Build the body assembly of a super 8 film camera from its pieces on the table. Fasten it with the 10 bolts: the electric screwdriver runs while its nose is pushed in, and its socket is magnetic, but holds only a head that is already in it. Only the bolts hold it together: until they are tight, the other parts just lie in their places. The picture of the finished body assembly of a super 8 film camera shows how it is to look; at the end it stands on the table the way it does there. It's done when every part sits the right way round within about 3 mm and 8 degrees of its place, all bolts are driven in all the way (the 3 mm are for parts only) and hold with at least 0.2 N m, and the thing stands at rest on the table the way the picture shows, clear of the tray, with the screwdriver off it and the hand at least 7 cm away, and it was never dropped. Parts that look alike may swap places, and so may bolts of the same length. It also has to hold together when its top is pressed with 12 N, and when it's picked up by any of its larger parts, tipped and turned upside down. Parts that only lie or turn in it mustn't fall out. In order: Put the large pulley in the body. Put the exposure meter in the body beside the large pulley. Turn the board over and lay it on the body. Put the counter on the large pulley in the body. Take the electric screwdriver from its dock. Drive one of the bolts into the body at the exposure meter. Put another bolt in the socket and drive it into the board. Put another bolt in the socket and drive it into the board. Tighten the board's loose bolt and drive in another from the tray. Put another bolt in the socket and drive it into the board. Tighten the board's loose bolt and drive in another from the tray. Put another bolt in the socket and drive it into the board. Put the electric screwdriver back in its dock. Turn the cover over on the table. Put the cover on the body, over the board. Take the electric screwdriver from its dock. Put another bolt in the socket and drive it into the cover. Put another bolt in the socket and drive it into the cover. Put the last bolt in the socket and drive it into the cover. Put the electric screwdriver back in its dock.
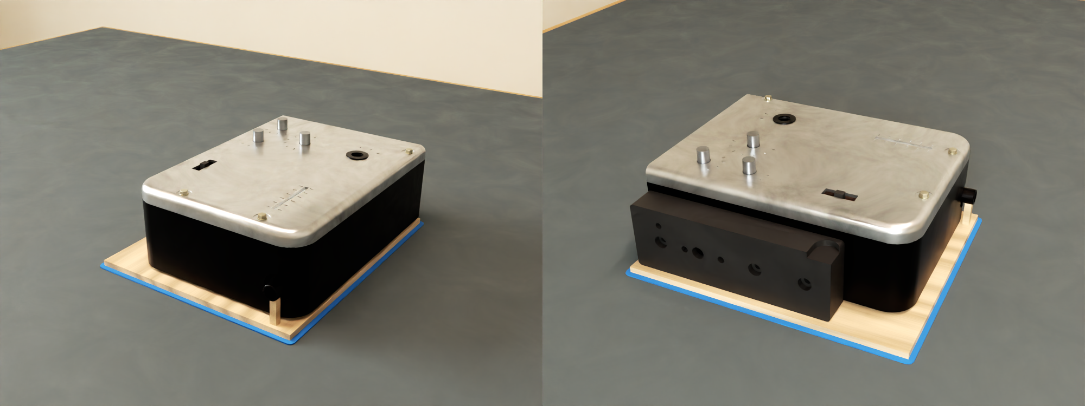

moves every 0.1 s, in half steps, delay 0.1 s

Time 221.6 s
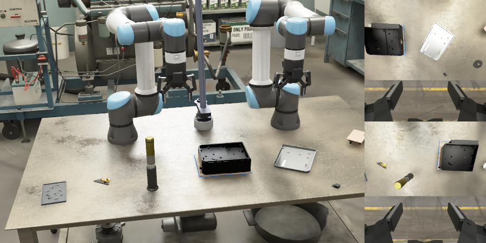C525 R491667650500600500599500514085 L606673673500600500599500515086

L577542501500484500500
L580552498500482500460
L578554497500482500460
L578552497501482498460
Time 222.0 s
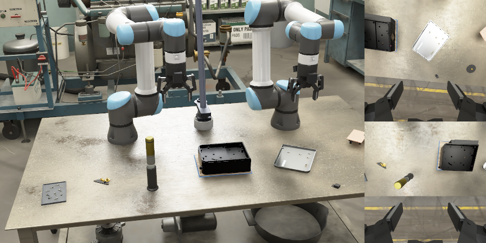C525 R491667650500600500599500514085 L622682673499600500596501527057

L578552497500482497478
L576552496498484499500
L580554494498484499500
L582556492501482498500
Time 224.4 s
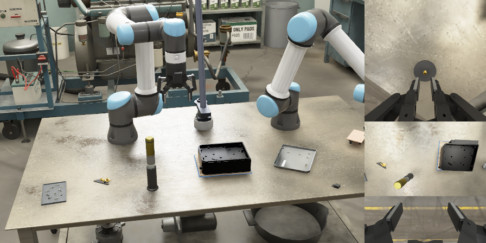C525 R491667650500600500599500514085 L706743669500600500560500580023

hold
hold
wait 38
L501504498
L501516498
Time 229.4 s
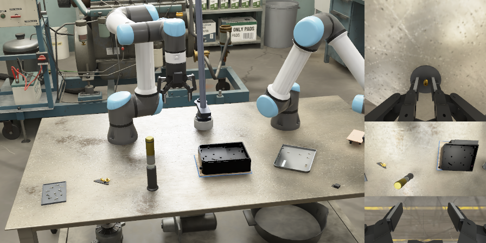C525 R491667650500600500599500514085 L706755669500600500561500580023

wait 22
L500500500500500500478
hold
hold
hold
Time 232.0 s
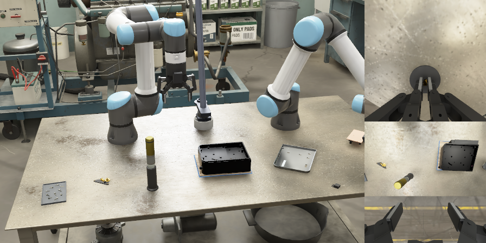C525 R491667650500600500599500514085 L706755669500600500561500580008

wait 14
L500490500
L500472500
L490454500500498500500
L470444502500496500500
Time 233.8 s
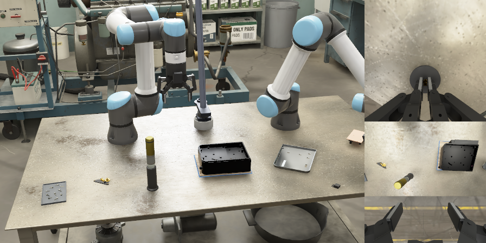C525 R491667650500600500599500514085 L706751669500600500560500580008

L445452506500494500500
L421468510500492500500
L406482511502490501500
L401484510502488501500
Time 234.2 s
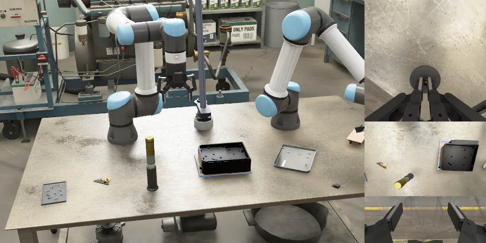C525 R491667650500600500599500514085 L693742670501600500556500583008

L400486509502488501500
L401488507499490502500
L400490509500490503500
L400490509500488503500
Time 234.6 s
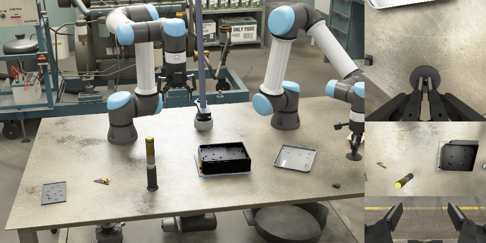C525 R491667650500600500599500514085 L671739672501600500549500587008

L400490511502488501500
L397486512500490500500
L397486512500490500500
L403488511500488503500
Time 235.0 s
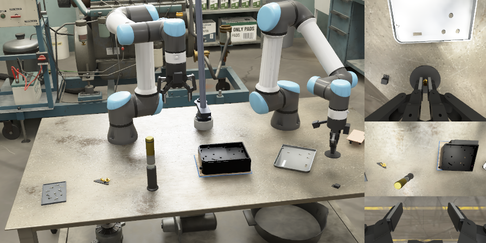C525 R491667650500600500599500514085 L648737675501600500541499591008

L406488511500488503500
L405486508500490503500
L401488507500490503500
L398492507499490502500
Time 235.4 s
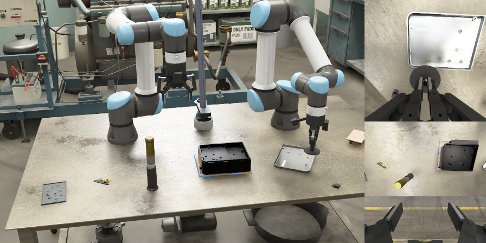C525 R491667650500600500599500514085 L630734677501600500534499594008

L398492507500488500500
L398490507502488501500
L400488509500490503500
L401488510500490503500
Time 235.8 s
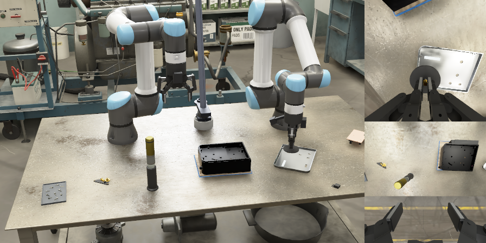C525 R491667650500600500599500514085 L605732679501600501525499597008

L403490508499488502500
L400490509500488503500
L400488509500490503500
L401488510500490503500
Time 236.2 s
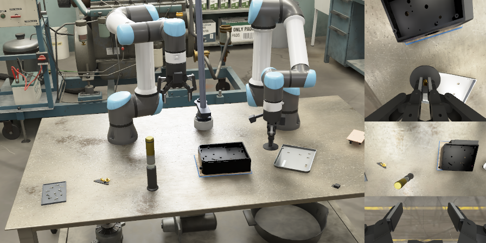C525 R491667650500600500599500514085 L583729681501600501517499599008

L403488508499490502500
L403488508499488502500
L401488510500488503500
L401488510500490503500
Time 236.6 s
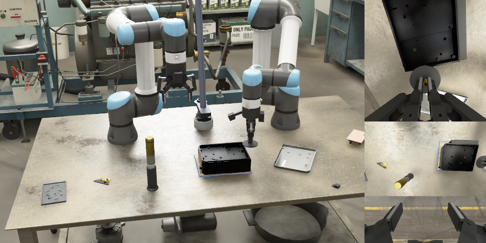C525 R491667650500600500599500514085 L565727684501600500509500600008

L403488508502490501500
L403490508502488501500
L407498506499490502500
L414512504499490502500
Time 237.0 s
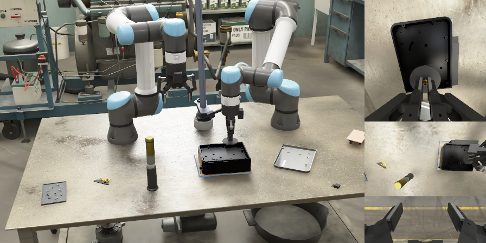C525 R491667650500600500599500514085 L543725686501600501501499600008

L433528502
L460540499500496503500
L483542499
L496538502
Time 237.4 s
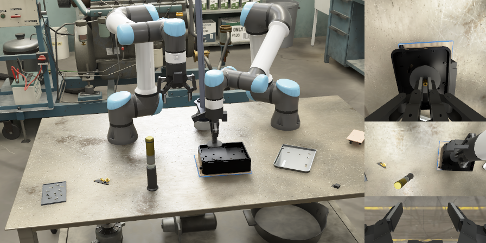C525 R491667650500600500599500514085 L528731687501600501495499600008

L500524503
hold
L500500500
hold
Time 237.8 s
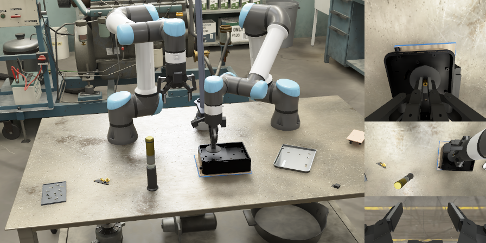C525 R491667650500600500599500514085 L528735687500600500495500600008

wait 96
L500502500
L501508498
L502512497
L502516497
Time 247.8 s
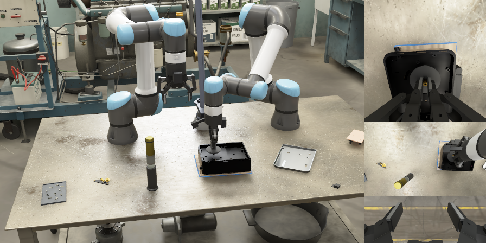C525 R491667650500600500599500514085 L528736687500600501495499600008

L502518501
L500518503
L500514500500498500500
hold
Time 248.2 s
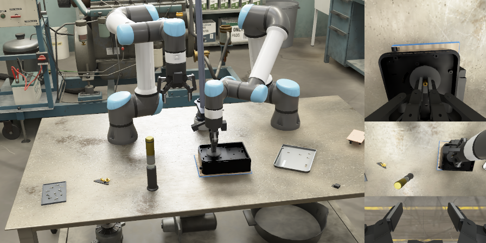C525 R491667650500600500599500514085 L529740687500600501495499600008

L500502500500500500500
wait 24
L501500498
L501502498
L501504498
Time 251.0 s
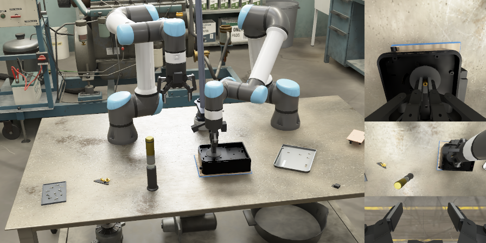C525 R491667650500600500599500514085 L529741687500600501495499600008

L500504500
L500506500
hold
L500500500
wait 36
L500500500500500500514
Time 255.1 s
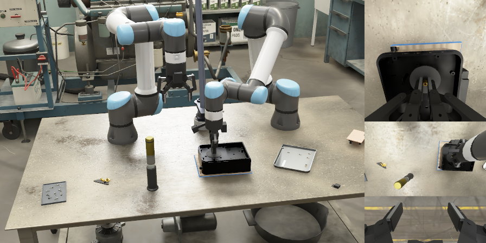C525 R491667650500600500599500514085 L529741687500600501495499600008

L500500500500500500510
hold
hold
hold
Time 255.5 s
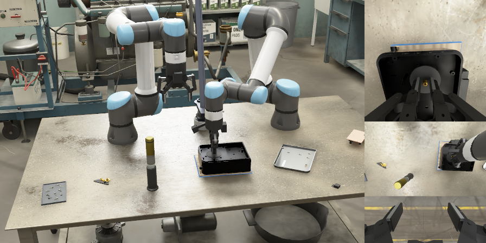C525 R491667650500600500599500514085 L529741687500600501495499600018

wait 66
L500496500
L501484498
L500468497
L501452498
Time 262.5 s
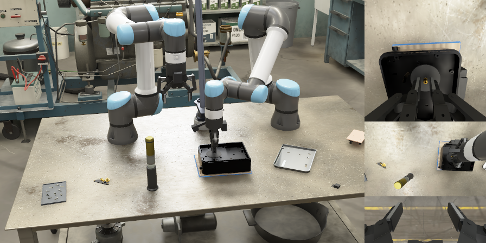C525 R491667650500600500599500514085 L529738686500600500495500600018

L507446498
L533456487500494500500
L561476476501488498509
L579494473501484498500
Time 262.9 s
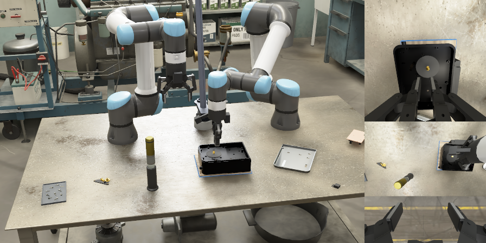C525 R491667650500600500599500514085 L536729684500600500490500600026

L584504469500484500500
L588506467500484500500
L590506466500484500500
L590506468501484498500
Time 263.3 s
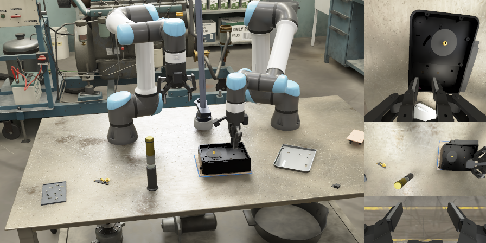C525 R491667650500600500599500514085 L552729678500600501480499598027

L589506470500484497500
L588510467500484497500
L588510464498484499500
L590508466500482500500
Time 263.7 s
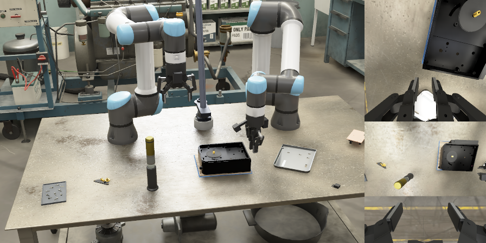C525 R491667650500600500599500514085 L574731669500600501466499594027

L593506468500482500500
L592506470500484497500
L591508467500484497500
L590506466498484499500
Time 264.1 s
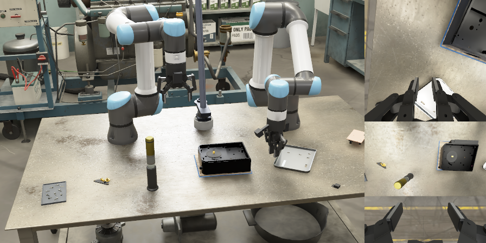C525 R491667650500600500599500514085 L594733662500600501454499589027

L588506467498484499500
L588506464500484497500
L588508462501484498500
L591510461500484500500
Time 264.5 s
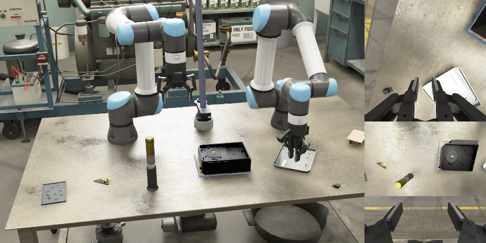C525 R491667650500600500599500514085 L611734655500600501445499584027

L590510466498484499500
L590508466500482497500
L588506464500482497500
L588504467498484499500
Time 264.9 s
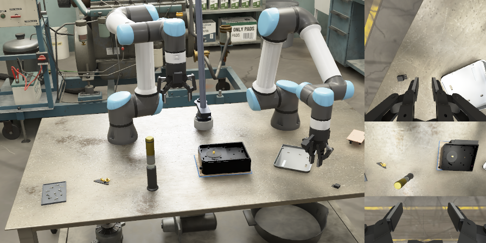C525 R491667650500600500599500514085 L631736647500600501435499576027

L585506472500486500500
L572516475500488500500
L554524479498490499500
L530528488
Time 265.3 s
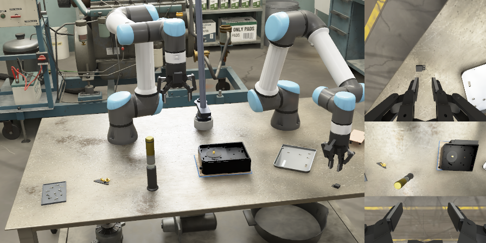C525 R491667650500600500599500514085 L648739641499600501427499569027

L509524495
L500514497
L498504499
hold
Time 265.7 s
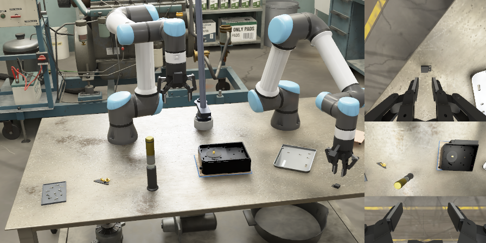C525 R492667650500600500599500514085 L651743640500600500426500568027

hold
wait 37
L500502500
L500514500
L502530501
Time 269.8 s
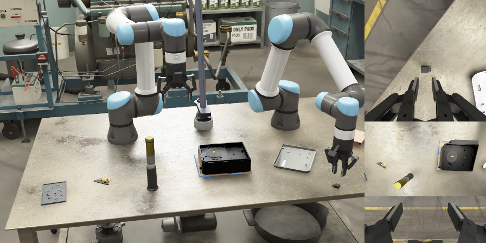C525 R491667650500600500599500514085 L650744640500600500426500568027

L502546501
L502552501
L501544498
L501528496
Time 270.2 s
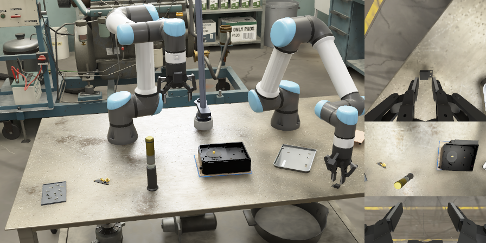C525 R491667650500600500599500514085 L651754640500600500426500568027

L500514497
L500504500
hold
hold
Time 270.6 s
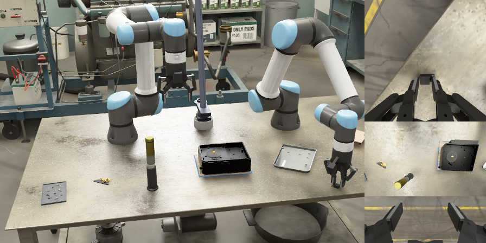C525 R491667650500600500599500514085 L651755640500600500426500568027

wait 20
L500500500500498500482
hold
hold
hold
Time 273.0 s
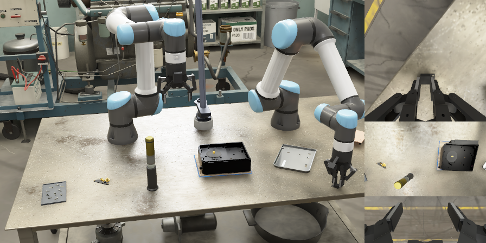C525 R491667650500600500599500514085 L651755640500600500426500567019

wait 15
L500492500
L498476499500502500500
L490456500500512500500
L476442504500526500500
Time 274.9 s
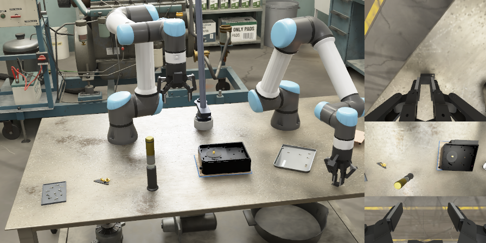C525 R491667650500600500599500514085 L650750640500600500429500570019

L464448508500544500500
L451470511500562500500
L443488512503570500500
L440490512500570500500
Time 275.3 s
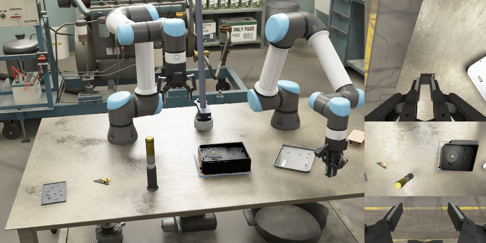C525 R491667650500600500599500514085 L640743642500600500464500593019

L439492514500570500500
L440494512500572500500
L440490509500574500500
L441490510502572501500
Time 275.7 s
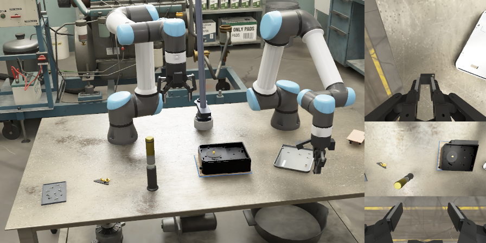C525 R491667650500600500599500514085 L627741645501600500518500598019

L442490513502570501500
L441490518500572500500
L441490518500572500500
L441490518502572501500
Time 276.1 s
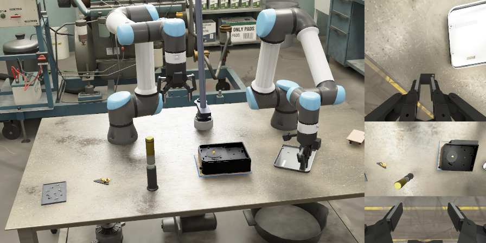C525 R491667650500600500599500514085 L614739648501600500567500575019

L442490516502570501500
L443488514499570502500
L445490513499572502500
L443492512500572500500
